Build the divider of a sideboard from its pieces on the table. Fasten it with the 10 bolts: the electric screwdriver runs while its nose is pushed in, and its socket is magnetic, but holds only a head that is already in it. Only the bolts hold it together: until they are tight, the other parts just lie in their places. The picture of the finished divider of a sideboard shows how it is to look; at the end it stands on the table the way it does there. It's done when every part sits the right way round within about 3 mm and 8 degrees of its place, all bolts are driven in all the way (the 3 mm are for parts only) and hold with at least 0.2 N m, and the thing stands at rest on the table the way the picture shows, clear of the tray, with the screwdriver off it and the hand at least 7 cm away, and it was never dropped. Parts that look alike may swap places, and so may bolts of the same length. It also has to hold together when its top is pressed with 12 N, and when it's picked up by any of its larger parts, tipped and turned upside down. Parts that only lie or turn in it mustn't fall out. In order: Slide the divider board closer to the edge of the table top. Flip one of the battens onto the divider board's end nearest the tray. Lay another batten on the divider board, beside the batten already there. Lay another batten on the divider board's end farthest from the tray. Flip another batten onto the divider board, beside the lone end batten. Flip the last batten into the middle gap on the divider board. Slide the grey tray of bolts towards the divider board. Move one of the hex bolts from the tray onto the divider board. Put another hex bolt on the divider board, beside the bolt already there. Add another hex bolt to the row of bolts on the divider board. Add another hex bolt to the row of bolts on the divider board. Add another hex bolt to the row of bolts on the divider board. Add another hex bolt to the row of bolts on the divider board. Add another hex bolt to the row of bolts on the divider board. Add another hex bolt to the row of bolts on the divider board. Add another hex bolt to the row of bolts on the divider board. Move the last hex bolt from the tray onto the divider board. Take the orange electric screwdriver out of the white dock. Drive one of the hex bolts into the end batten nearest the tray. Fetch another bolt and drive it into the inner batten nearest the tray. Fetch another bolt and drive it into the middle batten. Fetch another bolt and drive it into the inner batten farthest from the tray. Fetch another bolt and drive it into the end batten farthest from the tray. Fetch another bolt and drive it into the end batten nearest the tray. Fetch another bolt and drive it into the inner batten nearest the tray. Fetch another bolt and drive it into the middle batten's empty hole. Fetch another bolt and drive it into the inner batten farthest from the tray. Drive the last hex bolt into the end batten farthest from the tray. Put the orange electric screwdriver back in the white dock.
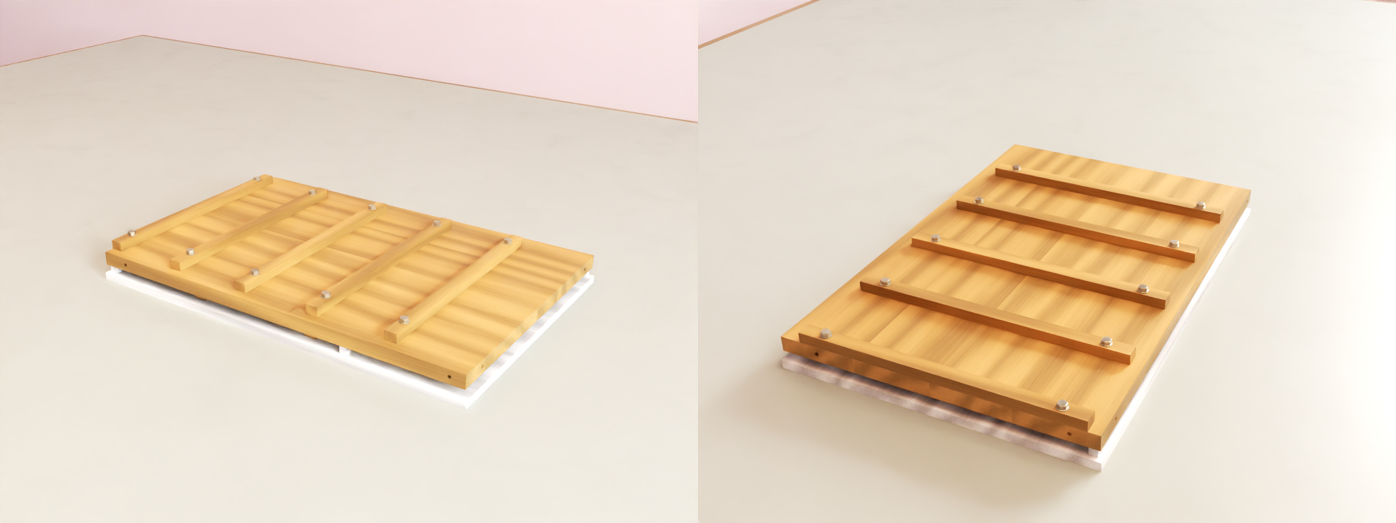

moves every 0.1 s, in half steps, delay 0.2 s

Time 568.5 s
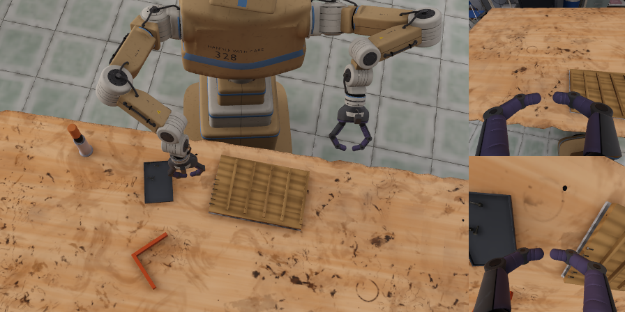C568 R472925401511599491599490503008t500487630i500512630e425835438 L598878403497567426400501505016t500517630i500484630e647821479

R445502501510582502500
R444500504510582502500
R445498506509582500500
R445500507507582501500e480500510
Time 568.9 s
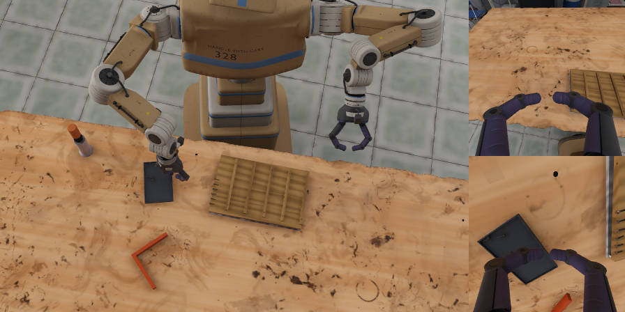C568 R458925401505600494578493438008t500487630i500512630e417838440 L598878403497567426400501505016t500517630i500484630e647821479

R445502507507580501500e485492510
R445502506507582501500
R458502506505562502500
R479500504503530501500
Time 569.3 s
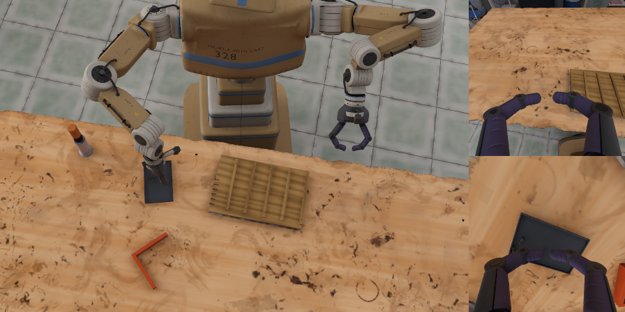C568 R448926402503600497535497406008t500487630i500512630e413837443 L598878403497567426400501505016t500517630i500484630e647821479

hold
hold
hold
hold
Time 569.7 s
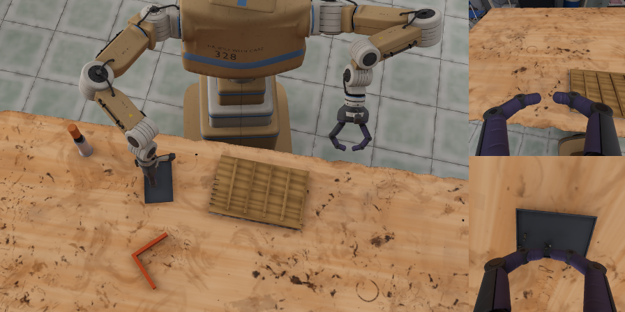C568 R444926403502600499514499401008t500487630i500512630e411839444 L598878403497567426400501505016t500517630i500484630e647821479

R490498503501516502500
R472498503504542503500e499500503
R468500503503546501500e499492503
R477498503503534501500
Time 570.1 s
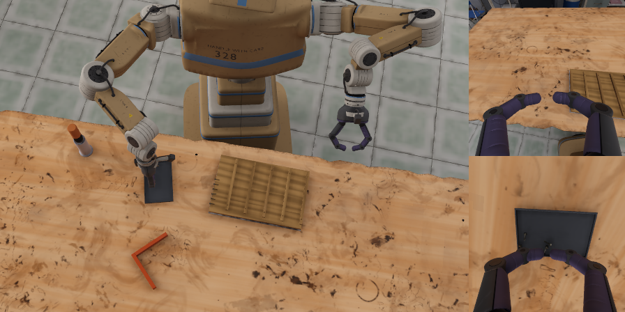C568 R442926403501600500506500400008t500487630i500512630e411839444 L598878403497567426400501505016t500517630i500484630e647821479

R487496502501518502500
hold
R499498503500502500500
hold
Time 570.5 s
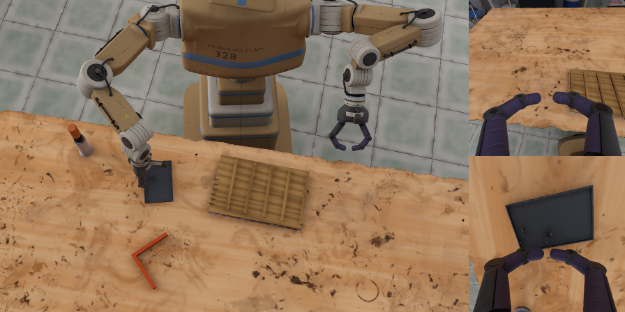C568 R438927403500600502484502401008t500487630i500512630e410838444 L598878403497567426400501505016t500517630i500484630e647821479

hold
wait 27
R501500502
R501508502
R501516502500504500500
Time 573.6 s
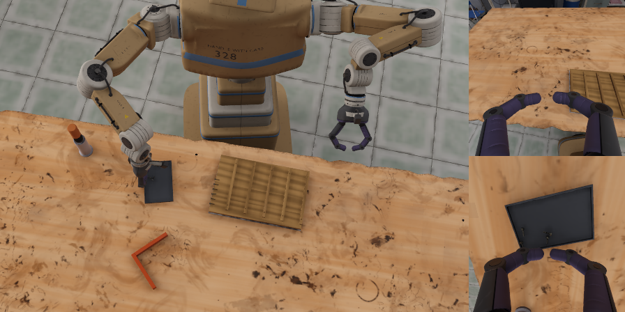C568 R438927403500600502483502401008t500487630i500512630e410838445 L598878403497567426400501505016t500517630i500484630e647821479

R503526501
R503530501500504500500
R503524501
R501514502
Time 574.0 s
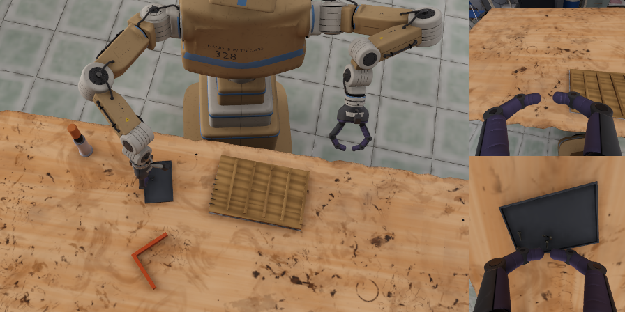C568 R438932403500600502481502402008t500487630i500512630e411840444 L598878403497567426400501505016t500517630i500484630e647821479

R501508502
R500506500
hold
hold
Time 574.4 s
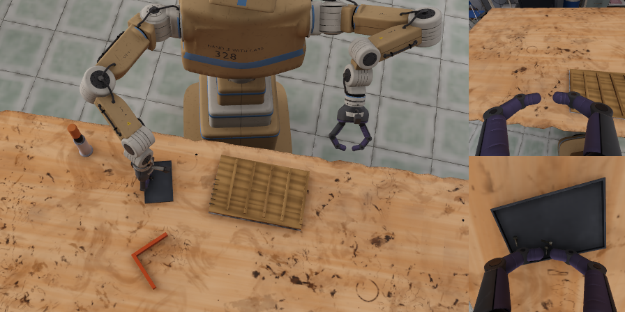C568 R439935403500600502480502402008t500487630i500512630e411843443 L598878403497567426400501505016t500517630i500484630e647821479

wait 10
R499498503
hold
hold
hold
hold
hold
hold
hold
hold
R501500502
hold
hold
Ri500501501
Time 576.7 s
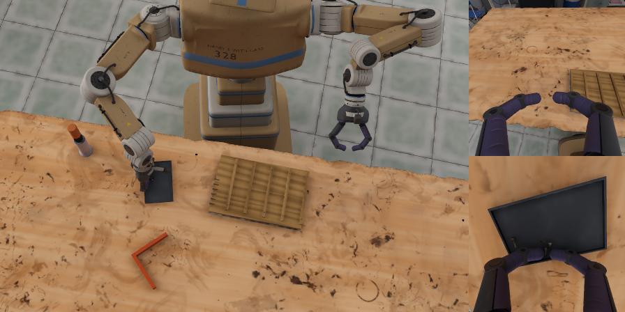C568 R439936402500600502480502402008t500487630i500512630e411843443 L598878403497567426400501505016t500517630i500484630e647821479

hold
Rt500499501
hold
hold
Ri500502501
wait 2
Ri500502502
hold
Rt500503500i500498501
Rt500505500i500496500
Ri500495500
R500500504t500504500i500495500
Rt500503500i500496500
Rt500501500i500499500
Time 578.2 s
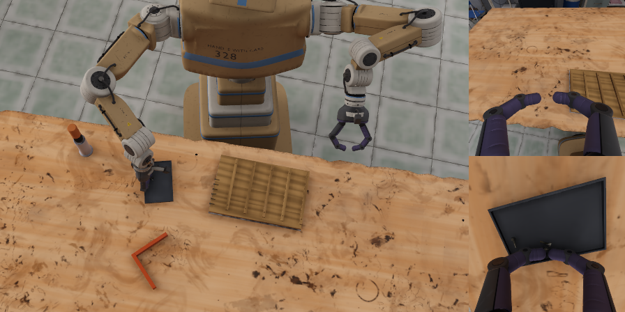C568 R439936402500600502480502402001t500491630i500509630e411843443 L598878403497567426400501505016t500517630i500484630e647821479

Rt500500499i500498499
Ri500497498
Rt500501499i500496498
Ri500497499
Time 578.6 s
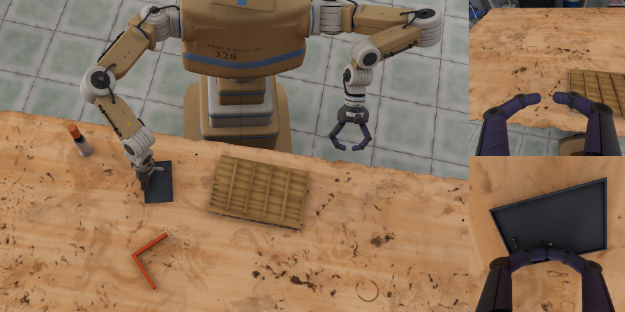C568 R439936403500600502481502402000t500493630i500507630e411843443 L598878403497567426400501505016t500517630i500484630e647821479

hold
hold
hold
hold
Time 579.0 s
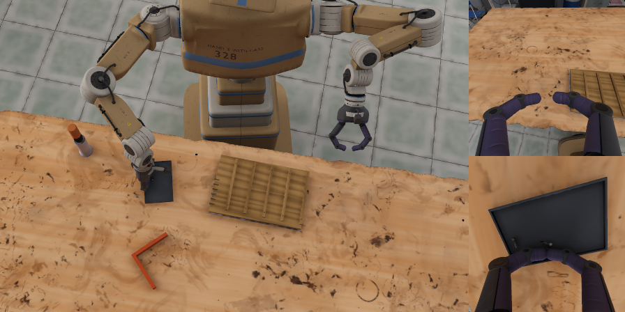C568 R439936403500600502480502402000t500492629i500507630e411843443 L598878403497567426400501505016t500517630i500484630e647821479

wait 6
R499496503
R499490503
R500482500
R502474499497498499500
R506466499497488499500
R516464501497474499500
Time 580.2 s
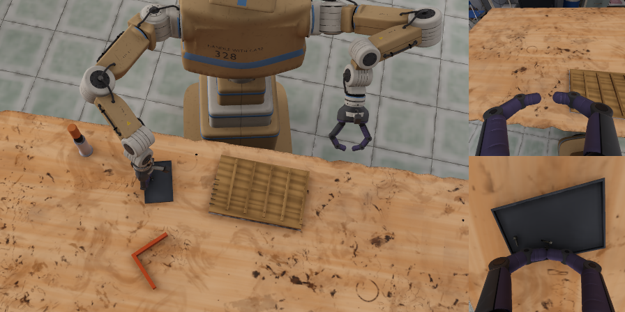C568 R439934403500600502480502402000t500492629i500506630e411842443 L598878403497567426400501505016t500517630i500484630e647821479

R530472503497456499500
R540478504496438497500e519478493
R547488505495426498500
R552494505492420497500
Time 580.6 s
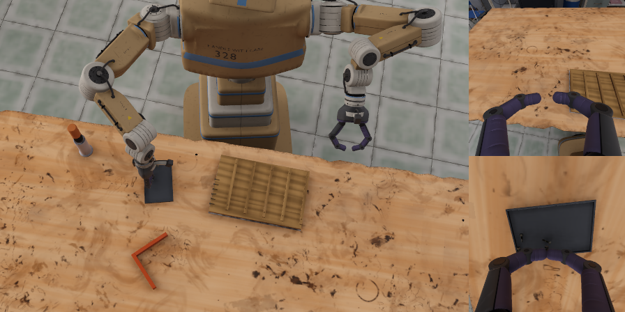C568 R442928402501600500500500400000t500492629i500506630e412839443 L598878403497567426400501505016t500517630i500484630e647821479

R553500507492418497500
R554498504492418497500
R556498501492418497500e532488488
R556500501490418498500
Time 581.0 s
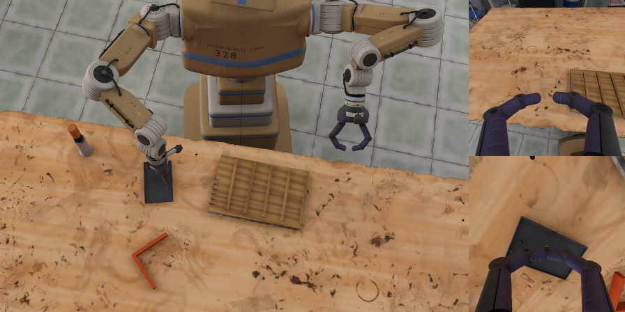C568 R453927403504600496555494417000t500492629i500506630e415836442 L598878403497567426400501505016t500517630i500484630e647820478

R554498504489418501500
R554496504488418499500
R553496502488418499500
R553496502488418499500e534490492
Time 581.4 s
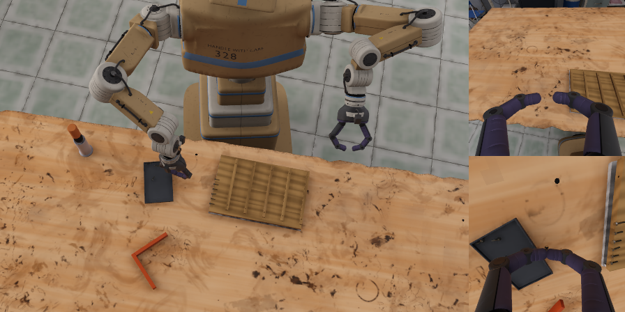C568 R465927403508599493593490465000t500493629i500506630e422833439 L598878403497567426400501505016t500517630i500484630e647821479

R553498502487418500500
R551498503485418501500
R554496504485418501500
R554496504485418501500
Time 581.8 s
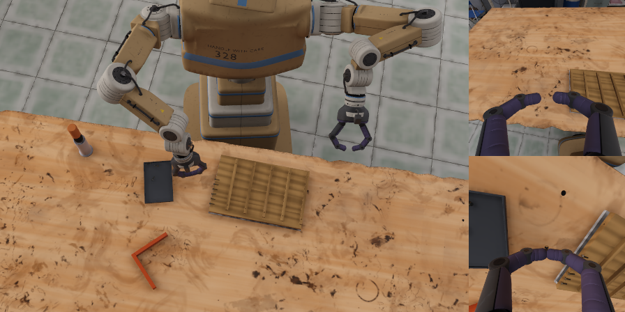C568 R477927402513599490596490527000t500493629i500506630e428831438 L598879403497567426400501505016t500517630i500484630e647821479

R551494503485418501500e540488495
R539494503487432502500
R521494501491464500500
R505496502497490499500
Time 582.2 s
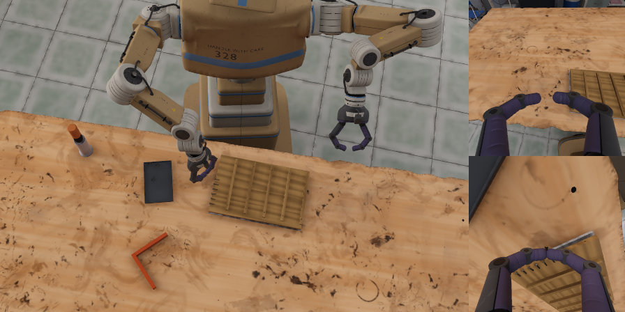C568 R489927403519598489562497578000t500493629i500506630e436829436 L598878403497567426400501505016t500517630i500484630e647821479

hold
hold
hold
R506500504497488499500
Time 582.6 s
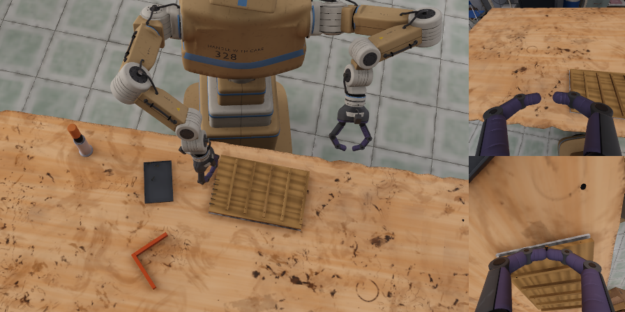C568 R492926402520597489548500588000t500493629i500506630e438828436 L598878403497567426400501505016t500517630i500484630e647821479

R521500505491464500500e510512493
R527502504489454501500
R521506503494466501500
R514510502496480500500
